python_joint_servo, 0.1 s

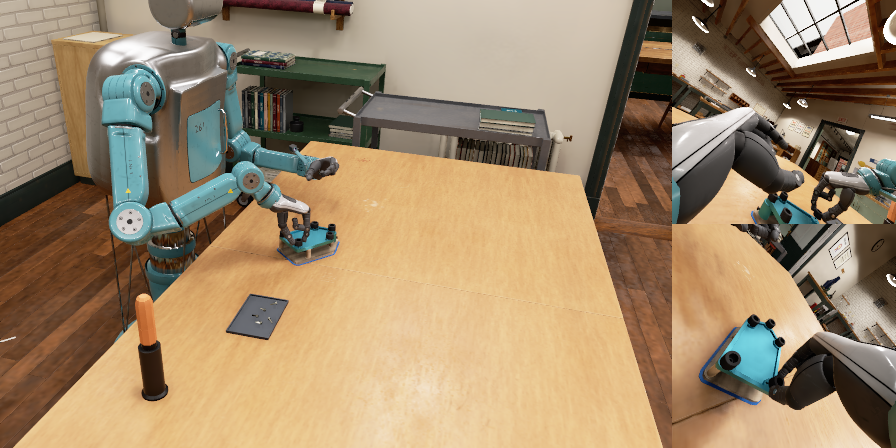R joints 19 33 -26 122 30 -70 2, 467 -164 69, 15 -2 -99, 80 59 11, 7, tips 15 33 124, 15 64 125, 7 45 63. L joints 5 13 -8 96 122 -48 -33, 451 70 155, 0 -100 0, -91 0 -42, 25, tips 15 -19 124, 15 -74 125, 6 -43 74. Torso joints 279. Base. Camera 869 -1420 783, -21 87 -45, 97 26 4
right.servo_j([0.339, 0.569, -0.449, 2.123, 0.517, -1.213, 0.031])
right.gripper.move(0.007)
right.move_thumb(0.015, 0.033, 0.124)
right.move_index(0.015, 0.064, 0.125)
right.move_middle(0.007, 0.045, 0.063)
left.servo_j([0.094, 0.222, -0.141, 1.673, 2.121, -0.836, -0.579])
left.gripper.move(0.025)
left.move_thumb(0.015, -0.019, 0.124)
left.move_index(0.015, -0.074, 0.125)
left.move_middle(0.006, -0.043, 0.074)
torso.move(0.279)
base.move(0.000, 0.000, 0.000)

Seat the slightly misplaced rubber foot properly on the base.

right.servo_j([0.337, 0.568, -0.449, 2.120, 0.515, -1.209, 0.030])
right.gripper.move(0.000)
right.move_thumb(0.015, 0.043, 0.121)
right.move_index(0.016, 0.054, 0.122)
left.move_thumb(0.015, -0.018, 0.124)
